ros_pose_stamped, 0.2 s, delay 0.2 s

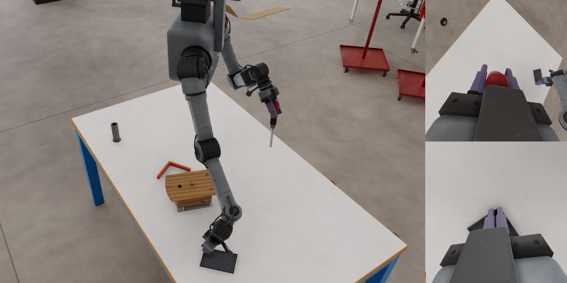R 192 -611 779, -32 16 -93, 43 90 0, 7. L 403 -90 1179, 50 -37 -78, -36 -91 20, 39. Base. Camera 389 -1650 2277, -14 76 -64, 98 20 3
right_pose: {position: {x: 0.1919, y: -0.6115, z: 0.7793}, orientation: {x: -0.218, y: -0.959, z: -0.041, w: 0.178}}
right_gripper: {position: 0.0070}
left_pose: {position: {x: 0.4029, y: -0.0900, z: 1.1792}, orientation: {x: 0.933, y: -0.145, z: 0.293, w: 0.153}}
left_gripper: {position: 0.0394}
base: {forward: 0.0000, left: 0.0000, turn_left: 0.000}

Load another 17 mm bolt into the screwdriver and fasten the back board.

right_pose: {position: {x: 0.1925, y: -0.6106, z: 0.7782}, orientation: {x: -0.218, y: -0.959, z: -0.040, w: 0.177}}
right_gripper: {position: 0.0000}
left_pose: {position: {x: 0.4026, y: -0.0899, z: 1.1798}, orientation: {x: 0.932, y: -0.145, z: 0.293, w: 0.153}}
left_gripper: {position: 0.0003}
